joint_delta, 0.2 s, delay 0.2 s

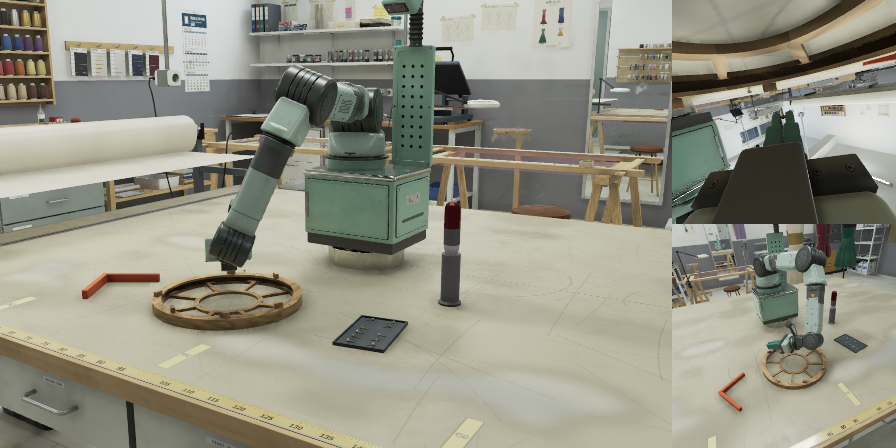R joints -17 77 -21 86 -23 78 -26, 359 -160 80, -67 -68 -31, 71 -71 1, 6. Camera 1460 827 465, -83 -52 -22, -53 85 0

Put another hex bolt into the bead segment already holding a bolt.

R537574489421502545494494
